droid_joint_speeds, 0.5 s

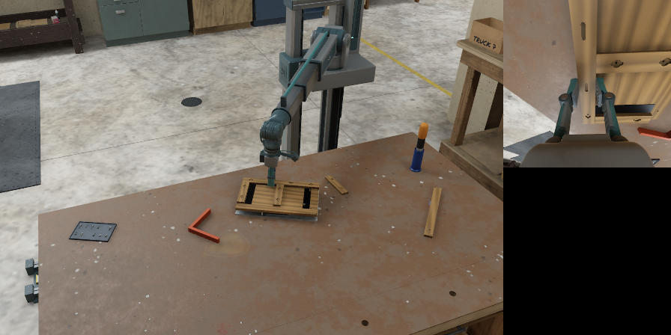R joints 41 83 170 169 0 -84 76, 643 -524 53, -1 0 -100, 89 -46 -1, 28. Torso joints 640. Base. Camera 2143 -1089 1209, -79 25 -56, 32 95 -2

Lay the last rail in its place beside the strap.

[0.00, 0.02, -0.002, -0.003, 0.00, -0.02, -0.01, 0.56, 0.000, 0.000, 0.000, 0.000]
